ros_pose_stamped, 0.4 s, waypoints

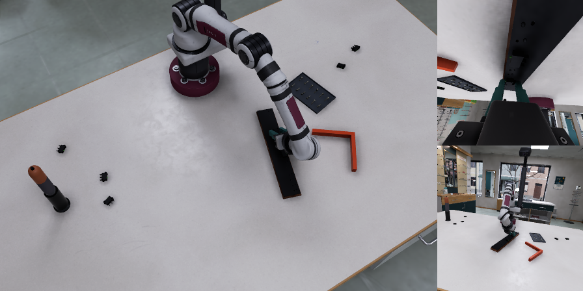R 344 104 32, -67 17 -72, -24 -97 -1, 23. Camera 888 -409 1184, -44 25 -86, 50 86 -1
pose: {position: {x: 0.3444, y: 0.1037, z: 0.0322}, orientation: {x: -0.921, y: 0.112, z: 0.369, w: 0.049}}
gripper: {position: 0.0230}

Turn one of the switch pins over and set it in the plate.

pose: {position: {x: 0.3446, y: 0.1043, z: 0.0292}, orientation: {x: -0.921, y: 0.112, z: 0.369, w: 0.049}}
gripper: {position: 0.0210}
